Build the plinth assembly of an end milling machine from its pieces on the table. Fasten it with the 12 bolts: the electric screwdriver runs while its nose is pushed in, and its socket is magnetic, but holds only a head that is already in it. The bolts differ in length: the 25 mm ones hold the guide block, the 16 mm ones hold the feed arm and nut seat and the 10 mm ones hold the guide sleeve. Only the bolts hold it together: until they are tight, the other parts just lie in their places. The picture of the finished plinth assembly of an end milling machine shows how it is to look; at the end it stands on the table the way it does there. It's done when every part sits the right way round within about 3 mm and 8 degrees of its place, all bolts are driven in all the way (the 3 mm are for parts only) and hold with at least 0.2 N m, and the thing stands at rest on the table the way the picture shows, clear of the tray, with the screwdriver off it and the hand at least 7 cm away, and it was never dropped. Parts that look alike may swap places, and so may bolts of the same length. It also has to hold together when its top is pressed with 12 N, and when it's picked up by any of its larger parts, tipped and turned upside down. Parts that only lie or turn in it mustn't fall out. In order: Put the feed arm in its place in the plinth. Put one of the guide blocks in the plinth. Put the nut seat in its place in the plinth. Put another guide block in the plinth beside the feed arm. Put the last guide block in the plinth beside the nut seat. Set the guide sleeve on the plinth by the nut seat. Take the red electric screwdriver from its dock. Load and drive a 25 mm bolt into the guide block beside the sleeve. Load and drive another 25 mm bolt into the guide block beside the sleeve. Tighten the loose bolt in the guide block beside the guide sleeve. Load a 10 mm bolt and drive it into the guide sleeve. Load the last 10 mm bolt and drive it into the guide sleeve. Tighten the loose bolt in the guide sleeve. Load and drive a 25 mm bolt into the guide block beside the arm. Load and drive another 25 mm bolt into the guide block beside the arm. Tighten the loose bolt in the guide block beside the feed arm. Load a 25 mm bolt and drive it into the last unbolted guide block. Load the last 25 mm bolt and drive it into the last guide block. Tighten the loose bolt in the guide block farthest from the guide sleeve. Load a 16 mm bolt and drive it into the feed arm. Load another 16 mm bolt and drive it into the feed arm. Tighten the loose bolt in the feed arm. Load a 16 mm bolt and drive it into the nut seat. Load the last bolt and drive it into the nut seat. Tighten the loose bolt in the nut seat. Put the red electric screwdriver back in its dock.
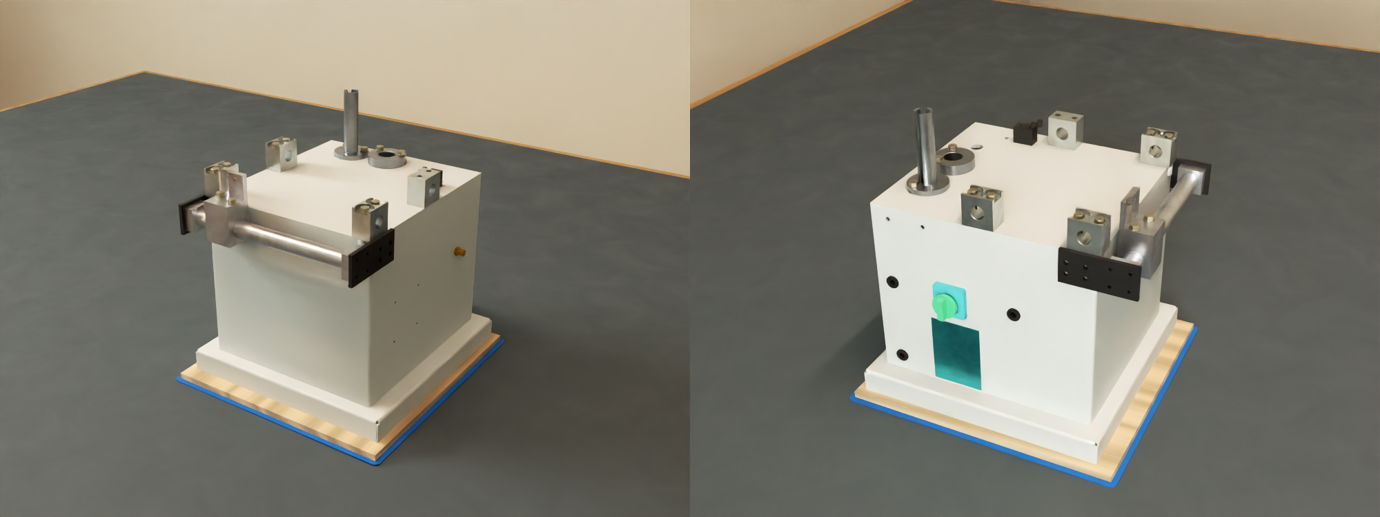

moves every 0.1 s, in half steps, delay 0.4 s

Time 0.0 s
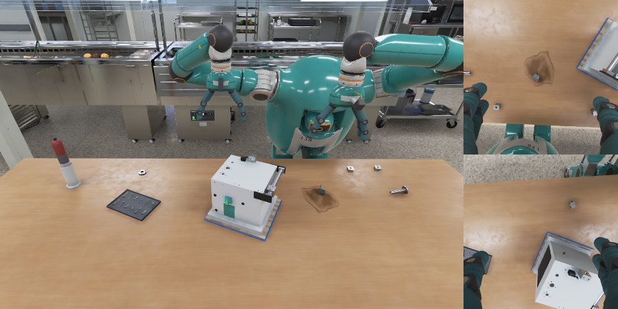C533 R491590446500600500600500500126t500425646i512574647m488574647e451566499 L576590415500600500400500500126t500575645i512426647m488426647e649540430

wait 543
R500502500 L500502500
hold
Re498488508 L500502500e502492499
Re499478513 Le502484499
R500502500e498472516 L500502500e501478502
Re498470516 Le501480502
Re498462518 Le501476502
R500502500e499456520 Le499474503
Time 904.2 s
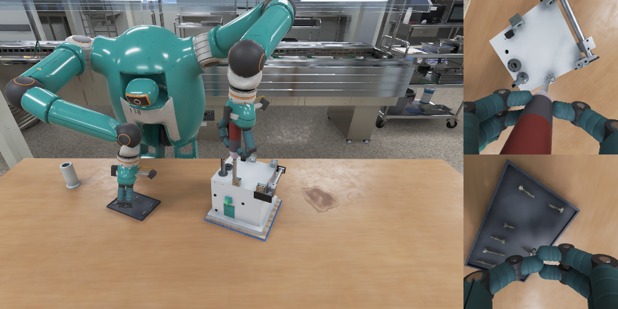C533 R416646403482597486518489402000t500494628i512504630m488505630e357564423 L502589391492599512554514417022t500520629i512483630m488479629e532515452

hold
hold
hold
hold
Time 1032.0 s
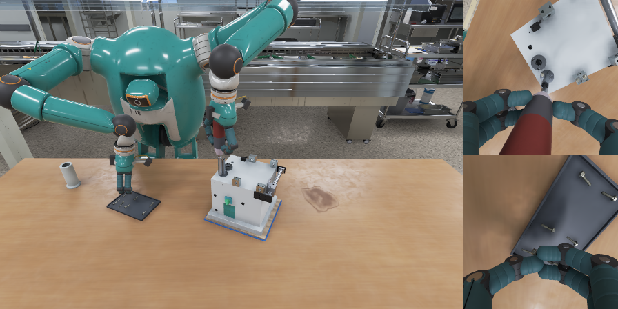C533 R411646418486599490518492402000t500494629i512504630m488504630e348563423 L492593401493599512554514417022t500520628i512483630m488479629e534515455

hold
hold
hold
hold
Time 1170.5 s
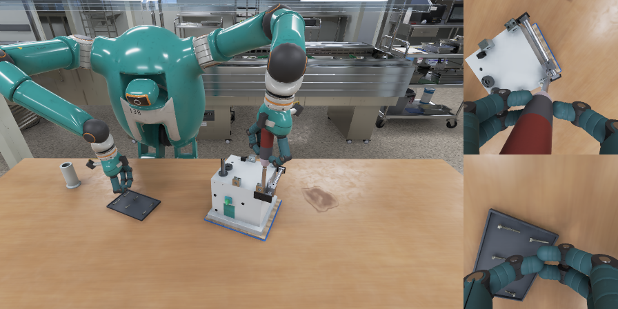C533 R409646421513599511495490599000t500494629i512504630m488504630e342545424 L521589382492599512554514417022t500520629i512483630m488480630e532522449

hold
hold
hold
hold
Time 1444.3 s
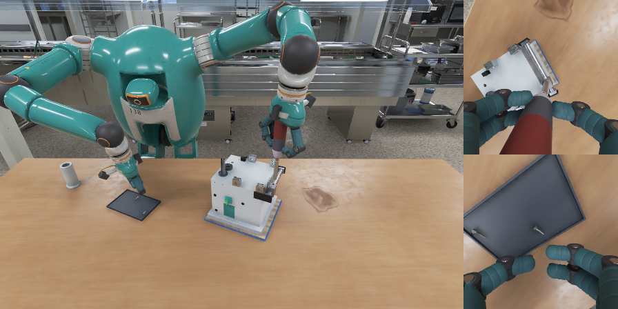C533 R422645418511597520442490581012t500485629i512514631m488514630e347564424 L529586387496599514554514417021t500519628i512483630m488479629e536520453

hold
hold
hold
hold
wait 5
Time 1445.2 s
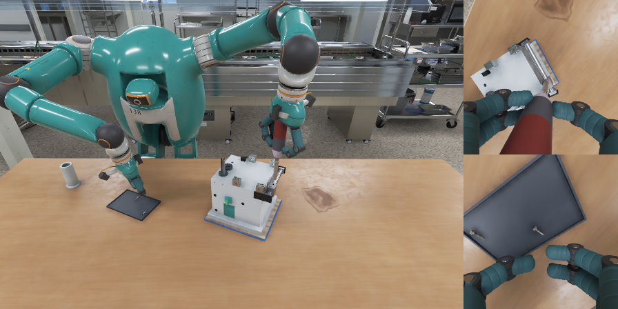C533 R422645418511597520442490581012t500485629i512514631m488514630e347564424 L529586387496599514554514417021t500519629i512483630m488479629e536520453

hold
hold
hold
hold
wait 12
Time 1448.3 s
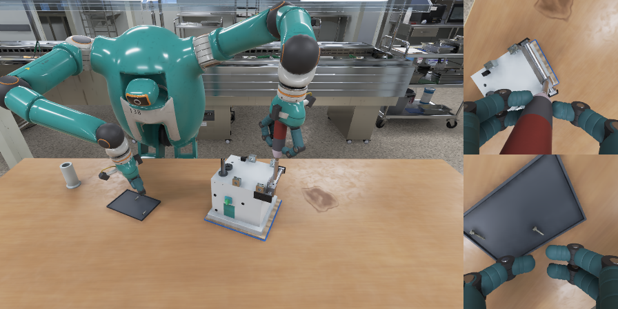C533 R422645418511597520442490581012t500485629i512514631m488514630e347564424 L529586387496599514554514417021t500519628i512483630m488479629e536520453

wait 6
L498500501498500501500
L498500504497500502500
L499500503
L501500502
L500502500
L500502500
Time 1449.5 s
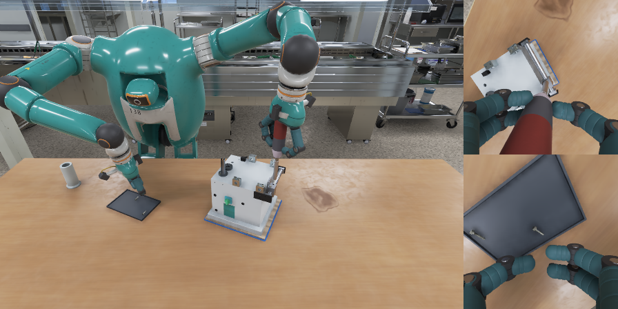C533 R422645418511597520442490581012t500485629i512514631m488514630e347564424 L529587388495599514554514417021t500519628i512483630m488479629e536520454

L500504500
L498506501
L498506501
L501504502
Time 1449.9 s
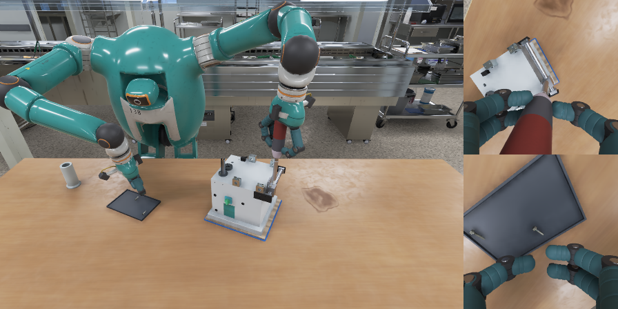C533 R422645418511597520442490581012t500485629i512514631m488514630e347564424 L529587388495599513554514417021t500519628i512483630m488479629e537521454

L501504502
L501502502
L498500501
L497500499
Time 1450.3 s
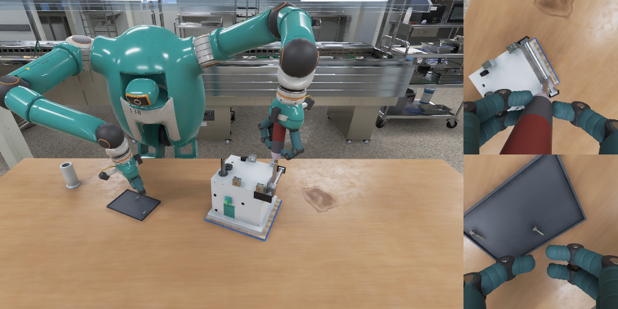C533 R422645418511597520442490581012t500485629i512514631m488514630e347564424 L529589388495599513554514417021t500519628i512483630m488479629e537521455

L499500498
L502500496
L503500498
L503500501
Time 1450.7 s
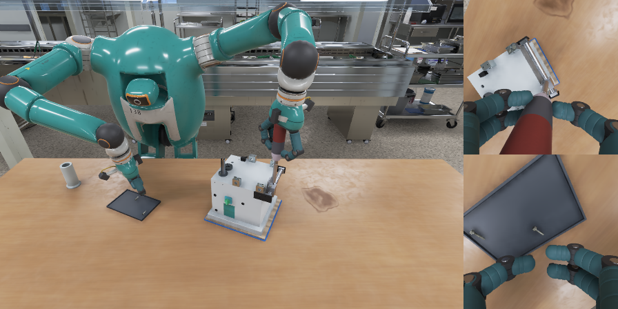C533 R422645418511597520442490581012t500485629i512514631m488514630e347564424 L529589388495599513554514417021t500519628i512483630m488479629e537521455

L501500504
L499500506
hold
L499500498
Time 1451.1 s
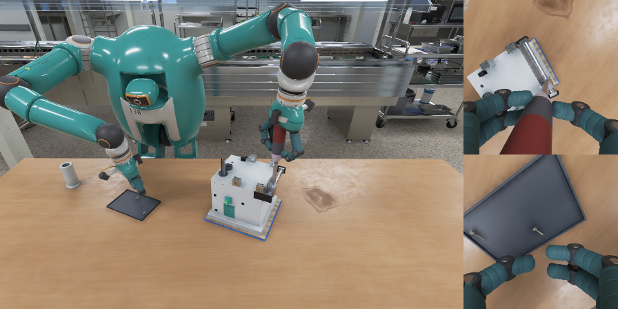C533 R422645418511597520442490581012t500485629i512514631m488514630e347564424 L529589388495599513554514417021t500519628i512483630m488479629e537521454

hold
L499502496
L500502500
hold
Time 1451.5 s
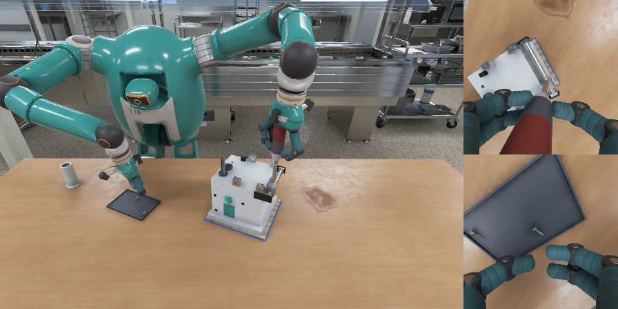C533 R422645418511597520442490581012t500485629i512514631m488514630e347564424 L529589388495599513554513417021t500519628i512483630m488479629e537521455

hold
hold
hold
hold
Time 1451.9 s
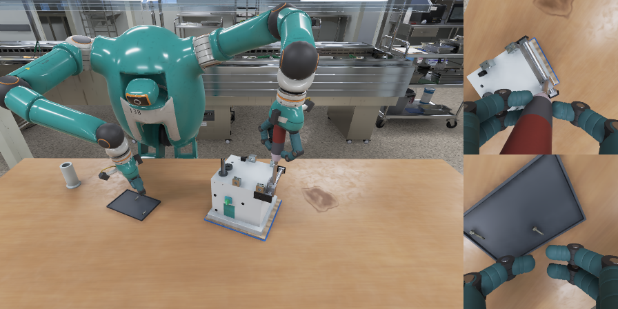C533 R422645418511597520442490581012t500485629i512514631m488514630e347564424 L529589388495599513554513417021t500519628i512483630m488479629e537521454

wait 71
Rm500499500
R497504499501502502500
R496512498501504502500t500501500i500499500 L500504500
R492522496500506500500 L500506500
R489530495500508500500t500503498i500497499m500498499 L500508500
R489532495500508500500t500505497i500496498m500497498 L500508500
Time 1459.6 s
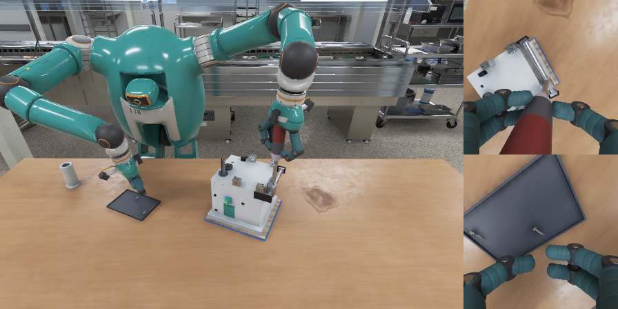C533 R422645418511597520442490581011t500485629i512514631m488514630e347564424 L529589388495599513554513417021t500519628i512483630m488479629e537521454

R496528498t500504498m500497499 L500510500
R499520498498502501500t500499502i500501501m500500501 L500510500
R500512500t500497502 L500510500
R500506500t500497502 L500510500
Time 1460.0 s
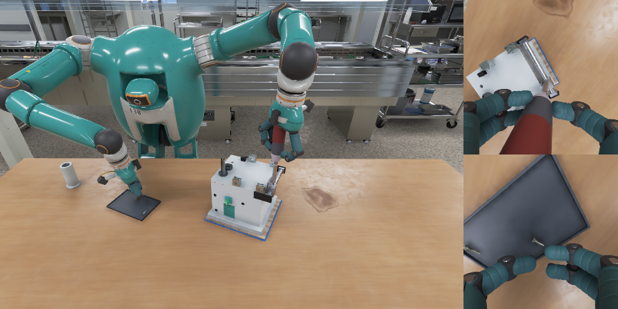C533 R420650417511597520446489584008t500487629i512512630m488513630e346566424 L529590388495599513554513417021t500519628i512483630m488479629e537522454

hold
hold
hold
L500510500
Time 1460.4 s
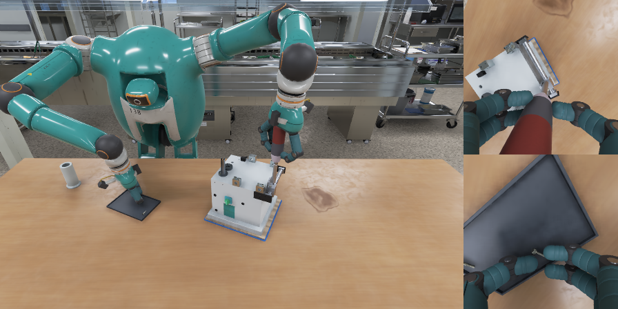C533 R420654417511598519447490584007t500487629i512512630m488512630e346569425 L529591388495599512554513417021t500519628i512483630m488479629e537522454

Ri500501500
Lt500489494
hold
hold
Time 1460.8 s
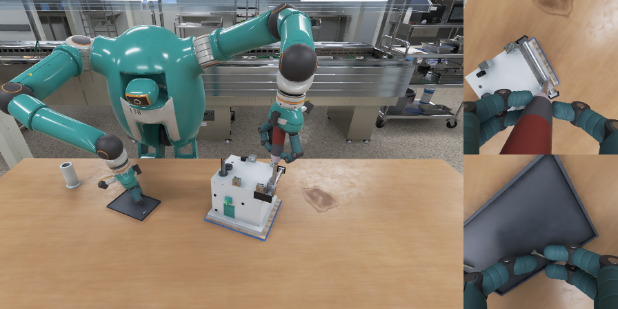C533 R420654417511598519447490584008t500487629i512512630m488512630e346569425 L529591388495599512554513417021t500519628i512483630m488479629e537522454

hold
hold
hold
hold
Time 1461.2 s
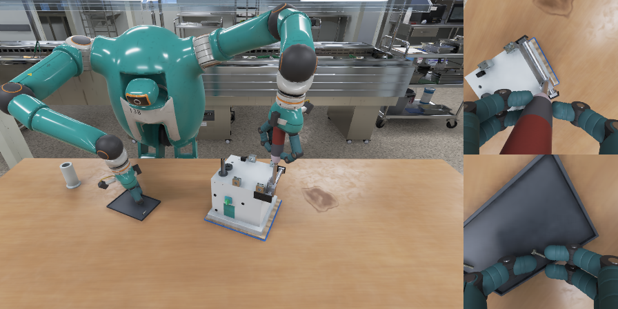C533 R420654417511598519447490584008t500487629i512512630m488512630e346569425 L529591388495599513554513417021t500519628i512484630m488479629e537522454

hold
hold
R502502499
hold
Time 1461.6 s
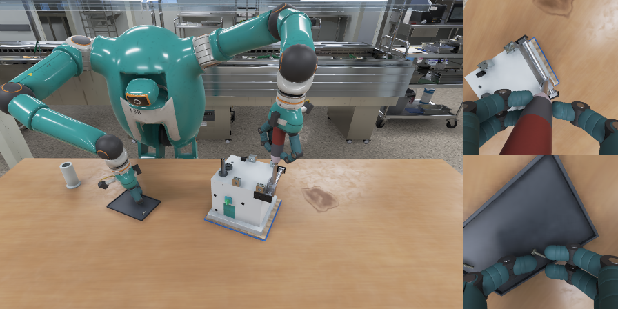C533 R420654417511598519447490584008t500487629i512512630m488512630e346569425 L529591388495599513554513417021t500519628i512484630m488479629e537522454

R500504500
hold
Rt500505500i500495500m500495500
hold
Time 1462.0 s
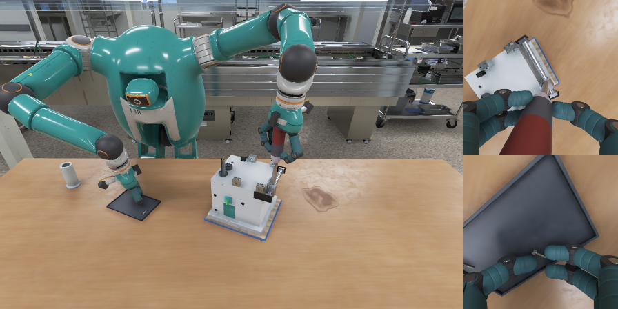C533 R420654417511598519447490584008t500487629i512512630m488512630e346569425 L529591388495599513554513417021t500519628i512484630m488479629e537522454

R500502500m500495500
Rt500504500i500496501m500495500
Ri500496501
Rt500499500i500500501m500499500
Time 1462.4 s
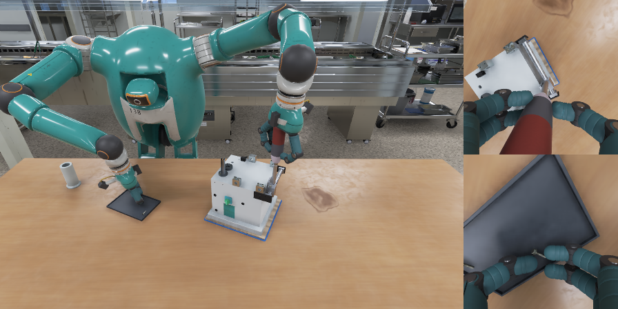C533 R420654417511598519447490584002t500490629i512509630m488509631e346569425 L529591388495599513554513417021t500519628i512484630m488479629e537522454

Rt500501499i500499500m500498499
R501504497t500502499i500499500
Rm500498499
hold
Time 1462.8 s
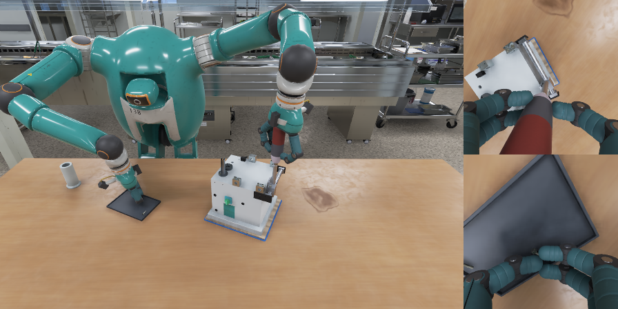C533 R420654417511598519447490584000t500493629i512506630m488505631e346569425 L529591388495599513554513417021t500519628i512484630m488479629e537522454

R500502500
Re491524504 L502506499
Le496496498
R500502500m500498499
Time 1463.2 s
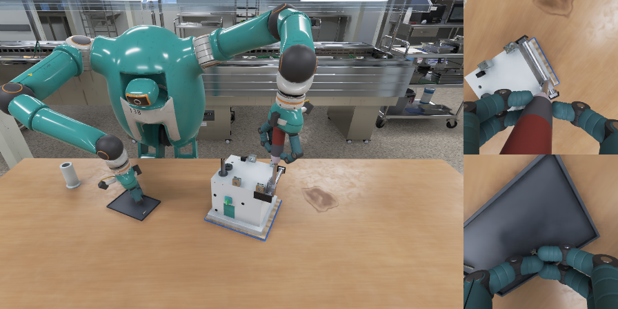C533 R420654417511598519447490584000t500494629i512505629m488504630e346569425 L529591388495599513554513417021t500519628i512484630m488479629e537522454

R499494498 L500506500
R499490503
R502474499i500499500 L500508500
R502468499
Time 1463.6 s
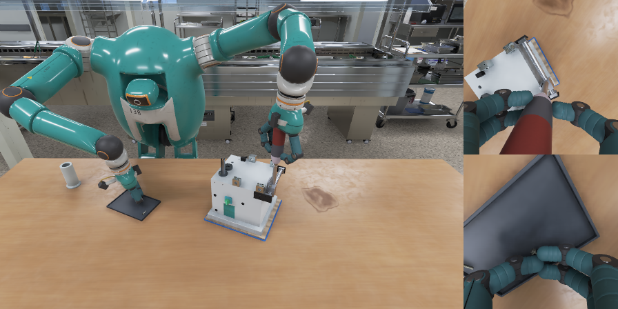C533 R420653417511598518447490584000t500494629i512505630m488504630e346571426 L529591388495599512554513417021t500519628i512483630m488479629e537521454

R502472499
R501482497 L502508499
R500492500
L500510500
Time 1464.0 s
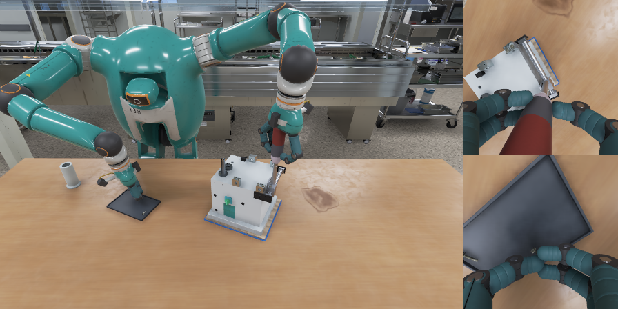C533 R420649417511598519447490584000t500494629i512505630m488504630e345569425 L529591388495599513554513417021t500519628i512484630m488479629e537521454

hold
R502500499
hold
hold
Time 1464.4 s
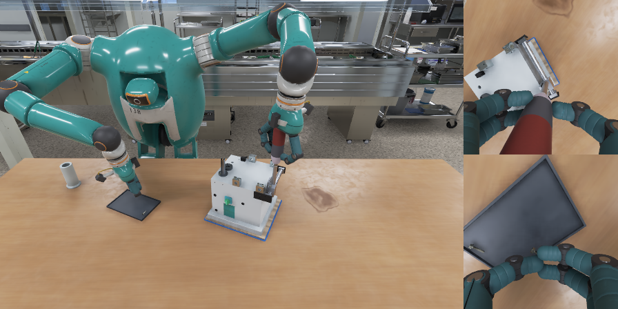C533 R420647417511598519447490584000t500494629i512504630m488504630e344567425 L529592388495599513554513417021t500519628i512484630m488479629e537522454

hold
hold
L501508502
hold
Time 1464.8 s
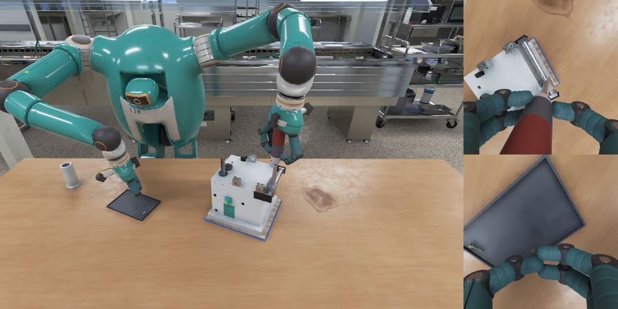C533 R420647417511598519447490584000t500494629i512504630m488504630e345567425 L529592388495599513554513417021t500519628i512484630m488479629e537522454

hold
hold
hold
hold
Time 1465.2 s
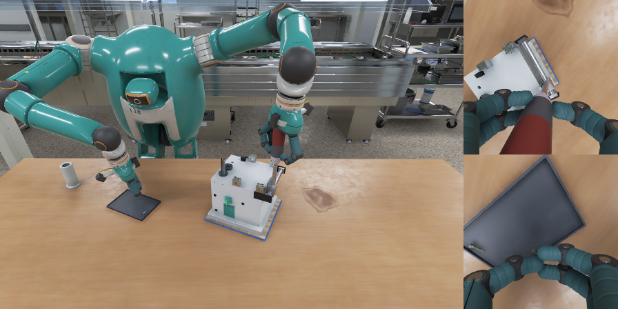C533 R420647417511598519447490584000t500494629i512504630m488504630e345567425 L529592388495599512554513417021t500519628i512484630m488479629e537522454

hold
L500508500
hold
hold
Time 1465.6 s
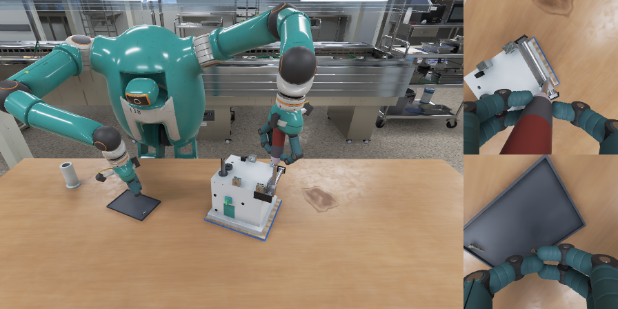C533 R420647417511598519447490584000t500494629i512504630m488504630e345567425 L529592388495599512554513417021t500519628i512484630m488479629e537522454

L501510502
hold
hold
hold
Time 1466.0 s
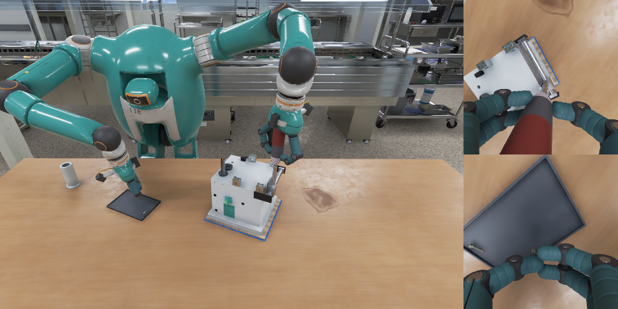C533 R420647417511598519447490584000t500494629i512504630m488504630e345567425 L529592388495599512554513417021t500519628i512483630m488479629e537522454

L500510500
hold
hold
hold
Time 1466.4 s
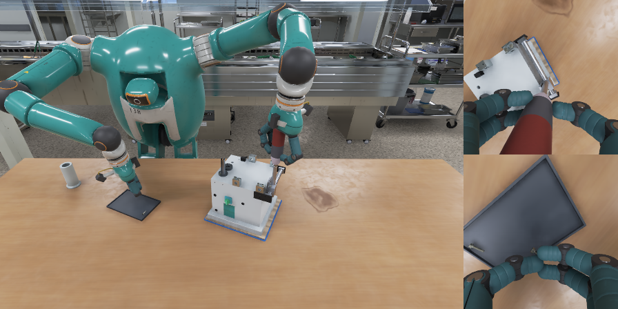C533 R420647417511598519447490584000t500494629i512504630m488504630e345567425 L529592388495599512554513417021t500519628i512483630m488479629e537522454

hold
hold
hold
hold
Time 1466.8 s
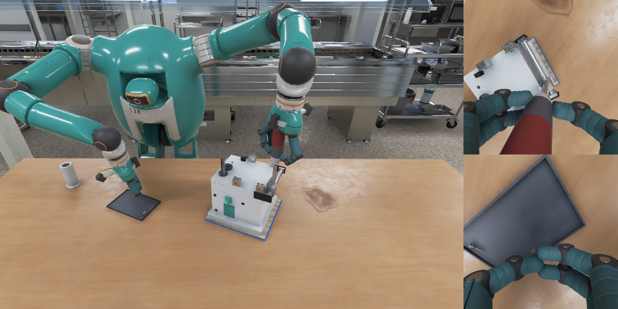C533 R420647417511598519447490584000t500494629i512504630m488504630e345567425 L529592388495599512554513417021t500519628i512483630m488479629e537522454

hold
Li500511495
hold
hold
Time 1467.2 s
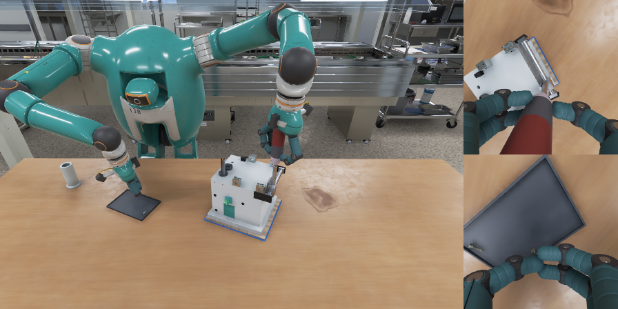C533 R420647417511598519447490584000t500494629i512504630m488504630e345567425 L529592388495599512554513417021t500519628i512483630m488479629e537522454

hold
hold
hold
hold
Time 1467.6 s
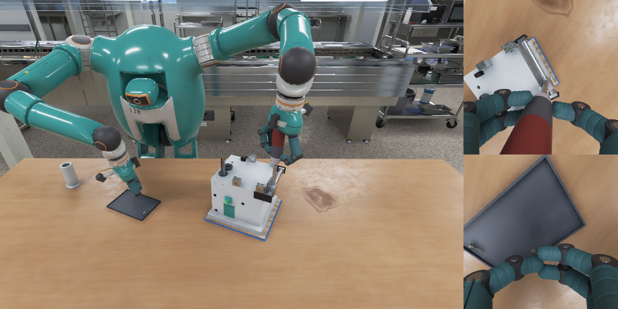C533 R420647417511598519447490584000t500494629i512504630m488504630e345567425 L529592388495599512554513417021t500519628i512483630m488479629e537522454

hold
hold
hold
hold
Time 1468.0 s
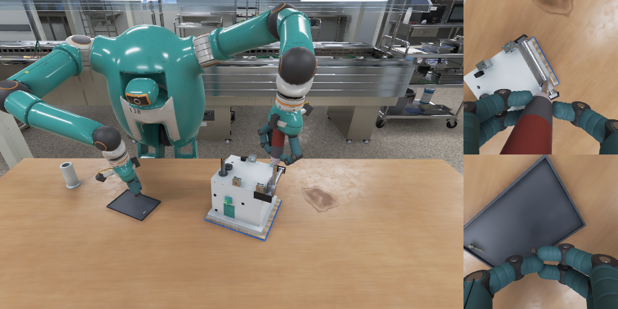C533 R420647417511598519447490584000t500494629i512504630m488504630e345567425 L529592388495599512554513417021t500519628i512483630m488479629e537522454

hold
hold
hold
hold
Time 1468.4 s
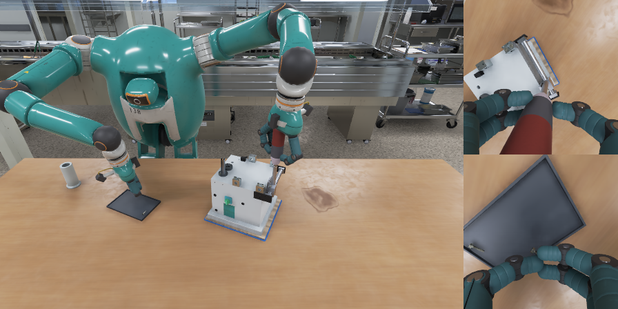C533 R420647417511598519447490584000t500494629i512504630m488504630e345567425 L529592388495599512554513417021t500519628i512483630m488479629e537522454

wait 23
Li500511494
hold
hold
hold
hold
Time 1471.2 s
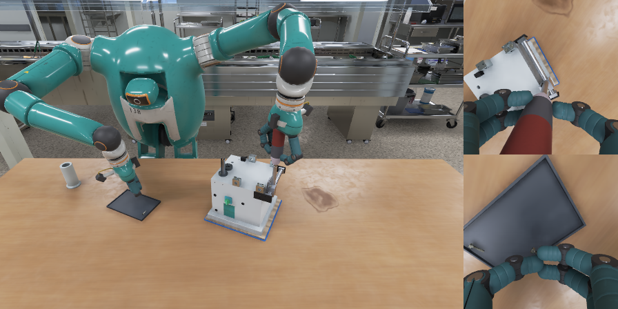C533 R420647417511598519447490584000t500494629i512504630m488504630e345567425 L529592388495599512554513417021t500519628i512483630m488479629e537522454

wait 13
L501506502
L501496502
L501486502
L501484502500502500500
L499482498
L496484493
L494496487502500499500
L493502486
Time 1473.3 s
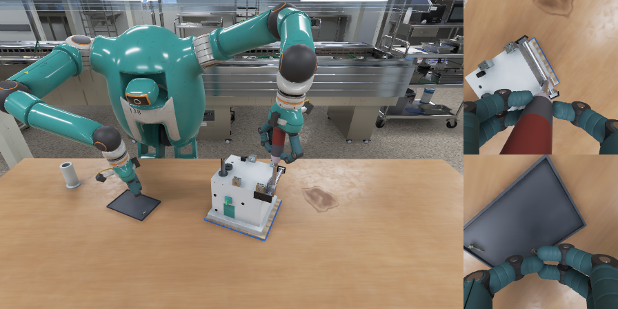C533 R420647417511598519447490584000t500494629i512504630m488504630e344567425 L529590388495599513553513417021t500520629i512484630m488479629e537521455

L491502487
L493500493
L494500499
hold
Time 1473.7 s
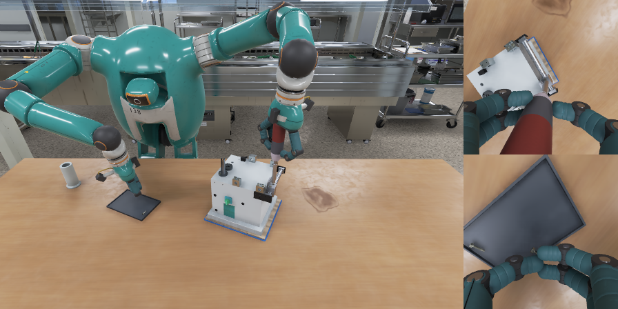C533 R420646417511598519447490584000t500494629i512504630m488504630e345567425 L528589386495599513553513416021t500519628i512484630m488479629e535521452

hold
hold
hold
hold
